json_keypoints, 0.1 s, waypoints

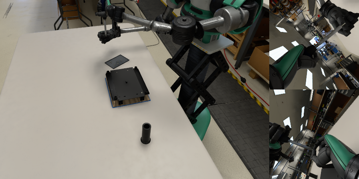R 490 -279 241, 19 93 32, 98 -20 -2, 0, tips 18 40 106, 19 53 108, 7 45 63, -10 43 56, -22 42 51. L 531 -326 388, 68 -73 -6, 73 67 13, 0, tips 35 -64 103, 20 -38 67, 6 -37 67, -10 -33 63, -22 -32 60. Base. Camera 865 750 819, -36 -64 -68, -88 48 1
{"right": {"points": [467.1, -390.9, 203.1, 480.1, -277.4, 241.2, 499.7, -281.3, 240.9], "thumb": [17.9, 40.5, 106.1], "index": [19.1, 52.8, 107.8], "middle": [6.6, 45.1, 62.6], "ring": [-9.8, 42.6, 55.7], "little": [-22.0, 42.0, 50.9]}, "left": {"points": [449.4, -238.7, 396.0, 538.5, -319.4, 389.6, 523.9, -332.9, 387.0], "thumb": [35.0, -64.0, 102.5], "index": [20.0, -38.1, 67.2], "middle": [5.5, -36.9, 67.2], "ring": [-9.7, -33.1, 62.7], "little": [-22.1, -31.6, 60.1]}, "base": [0.0, 0.0, 0.000]}

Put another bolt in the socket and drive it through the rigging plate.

{"right": {"points": [462.0, -389.4, 202.9, 480.3, -276.8, 241.4, 499.7, -281.6, 241.1], "thumb": [18.6, 44.6, 103.6], "index": [19.9, 48.6, 105.4], "middle": [6.6, 43.9, 63.6], "ring": [-9.8, 42.8, 55.4], "little": [-21.4, 41.1, 51.5]}, "left": {"points": [448.7, -238.9, 397.4, 538.5, -318.8, 390.1, 524.0, -332.3, 387.5], "thumb": [34.6, -65.0, 101.7], "index": [21.1, -45.0, 58.3], "middle": [5.2, -46.1, 58.7], "ring": [-11.2, -44.0, 52.9], "little": [-22.4, -41.5, 47.3]}, "base": [0.1, 0.4, 0.000]}
